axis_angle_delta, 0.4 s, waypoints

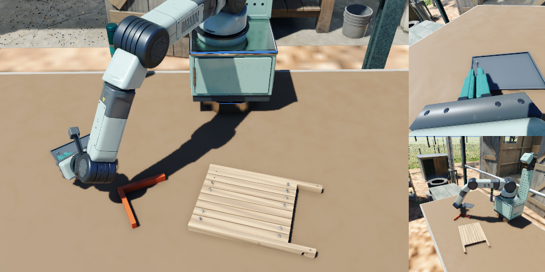R 313 -485 21, -64 -60 -48, -69 73 0, 7. Camera 1209 -91 915, -74 0 -67, 1 100 0

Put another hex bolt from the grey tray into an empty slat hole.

position: 0.0 0.0 -0.2; gripper: 0.0
